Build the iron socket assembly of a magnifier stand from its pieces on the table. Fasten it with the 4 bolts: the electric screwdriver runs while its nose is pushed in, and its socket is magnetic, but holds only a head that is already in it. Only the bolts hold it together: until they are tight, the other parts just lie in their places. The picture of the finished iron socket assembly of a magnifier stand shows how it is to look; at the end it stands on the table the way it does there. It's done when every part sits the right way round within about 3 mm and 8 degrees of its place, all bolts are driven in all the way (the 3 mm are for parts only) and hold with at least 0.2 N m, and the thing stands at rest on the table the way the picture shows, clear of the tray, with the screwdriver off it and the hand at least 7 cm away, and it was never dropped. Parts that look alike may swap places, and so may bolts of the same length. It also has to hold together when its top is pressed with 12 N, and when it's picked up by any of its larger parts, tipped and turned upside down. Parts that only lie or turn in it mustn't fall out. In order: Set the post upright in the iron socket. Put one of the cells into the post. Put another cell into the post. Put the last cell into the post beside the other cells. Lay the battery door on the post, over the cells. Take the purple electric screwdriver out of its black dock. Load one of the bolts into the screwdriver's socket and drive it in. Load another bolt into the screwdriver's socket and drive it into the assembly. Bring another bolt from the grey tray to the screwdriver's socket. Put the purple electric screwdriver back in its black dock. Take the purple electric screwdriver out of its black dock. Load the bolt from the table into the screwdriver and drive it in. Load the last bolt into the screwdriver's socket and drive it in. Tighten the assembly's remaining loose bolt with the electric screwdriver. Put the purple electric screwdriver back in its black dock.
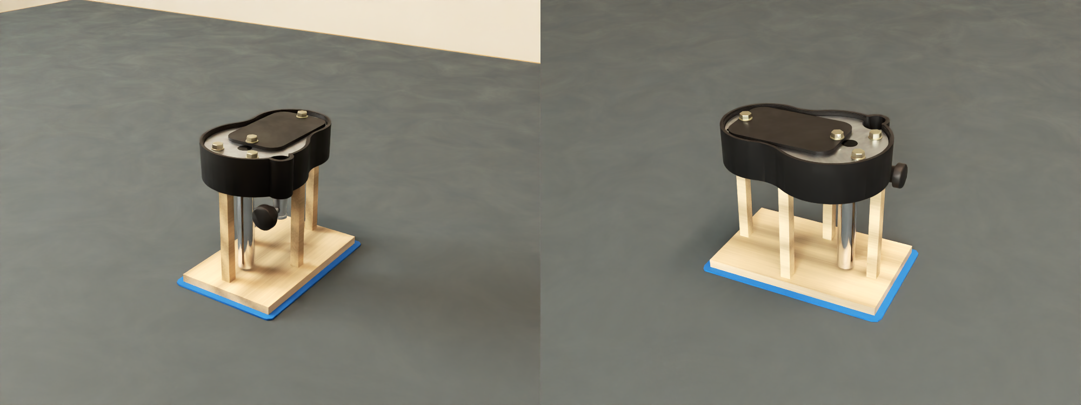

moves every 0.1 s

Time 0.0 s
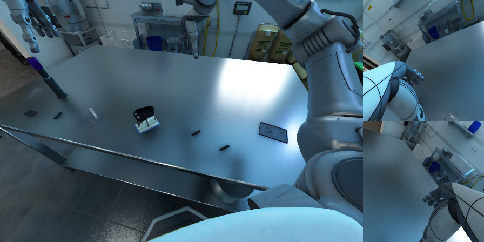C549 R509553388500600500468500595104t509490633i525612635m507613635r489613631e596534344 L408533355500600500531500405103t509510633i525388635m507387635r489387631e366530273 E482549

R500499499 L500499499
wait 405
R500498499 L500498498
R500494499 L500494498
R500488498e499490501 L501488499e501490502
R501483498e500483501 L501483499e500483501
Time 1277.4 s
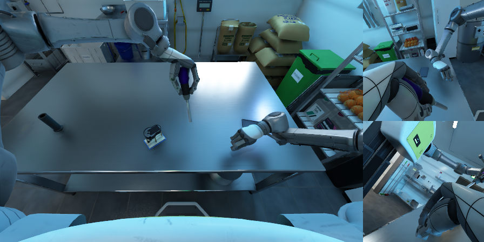C552 R559641319440576475430435471000t519545622i520556623m507549568r489546560e645570283 L507580347509593465405497468021t516467632i526430634m508430633r489454560e399529323 E500552

R477493493506487512500 Lt491469487
R477495494507487512500e485514518 Lt491469487
R477494496508488512500 Lt491469487
R477493498508489512500 Lt491469487
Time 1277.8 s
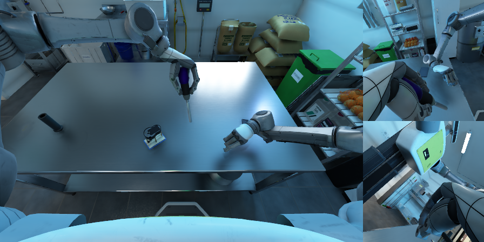C552 R550639317432567471450428452000t519545622i520556623m507549568r489546560e639576289 L507580347509593465405497468021t516467632i526430634m508430633r489454560e399528323 E500552

R477493499508489513500 Lt491469487
R478493500508489513500 Lt491469486
R477493502509489513500 Lt491469486
R477493504509490513500 Lt491469487
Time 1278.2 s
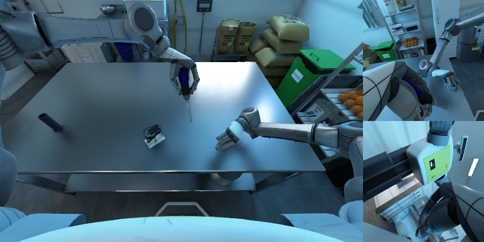C552 R540636318424557467474428436000t519545622i520556623m507549568r489546560e632583296 L507580347509593465405497468021t516467632i526430634m508430633r489454560e399528323 E500552

R477493506510491512500 Lt491469487
R477493507510491513500 Lt491469487
R476494508510491513500 Lt491469487
R476494509510492513500 Lt491469486
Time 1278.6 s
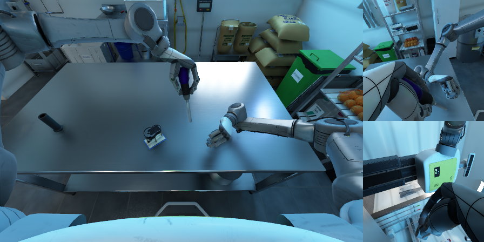C552 R530633321419546464497435424000t519545622i520556623m507549568r489546560e622589303 L507580346509593465405497468021t516467632i526430634m508430633r489454560e399528323 E500552

R476493509511493513500 Lt491469486
R476493508511493514500 Lt491469487
R476493509511494514500 Lt491469487
R478493510511495513500 Lt491469487
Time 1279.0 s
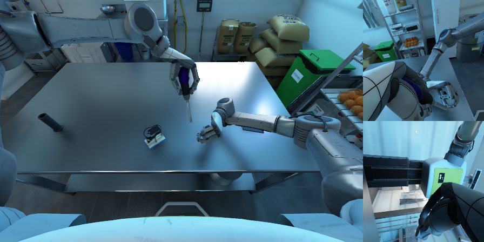C552 R519629326414534462517450415000t519545622i520556623m507549568r489546560e612593309 L507580346509593465405497468021t516467632i526430634m508430633r489454560e399528323 E500552

R482494508509495510500 Lt491469486
R487496505507496507500 Lt491469486
R492498502504499504500 Lt491469487
Lt491469487
